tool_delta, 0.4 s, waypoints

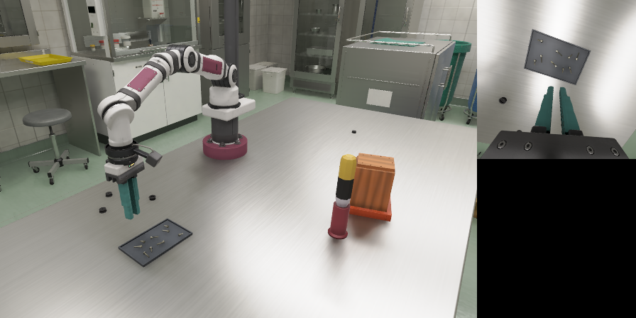R -253 456 674, 0 100 0, -44 0 -90, 12. Camera 530, 0 43 90, 100 0 0

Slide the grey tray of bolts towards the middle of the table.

R569432524500499524500
